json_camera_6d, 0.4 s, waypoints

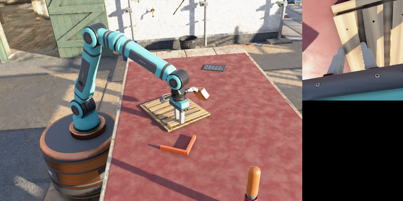R 145 96 1422, 8 87 49, -49 -39 78, 33. Base. Camera 832, -8 -87 -49
{"arm": {"position": [0.145, 0.096, 1.422], "rotation": [-0.871, 0.296, -0.393, -0.486, -0.392, 0.781], "gripper": 0.033}, "base": [0.000, 0.000, 0.000]}

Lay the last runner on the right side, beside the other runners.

{"arm": {"position": [0.145, 0.098, 1.423], "rotation": [-0.867, 0.299, -0.400, -0.493, -0.391, 0.777], "gripper": 0.024}, "base": [0.000, 0.000, 0.000]}
